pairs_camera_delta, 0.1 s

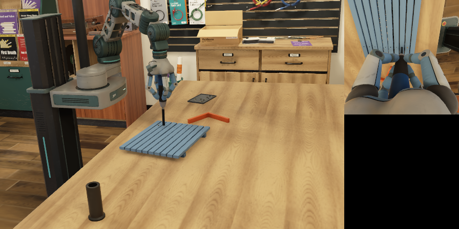R -41 -80 1717, 5 95 31, -34 -28 90, 24, tips 0 -22 155, 21 0 155, 0 21 155, -22 0 155. Base. Camera 1400, -5 -94 -32

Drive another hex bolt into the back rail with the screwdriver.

position x=+0 y=+3 z=+1 rotation rx=+0.1 ry=+0.0 rz=+0.0 grip=-15 thumb thumb_x=-1 thumb_y=+19 thumb_z=-9 index index_x=-28 index_y=-1 index_z=-17 middle middle_x=-7 middle_y=-31 middle_z=-20 ring ring_x=+35 ring_y=-1 ring_z=-23 | base forward=+0 left=+0 turn_left=+0.0
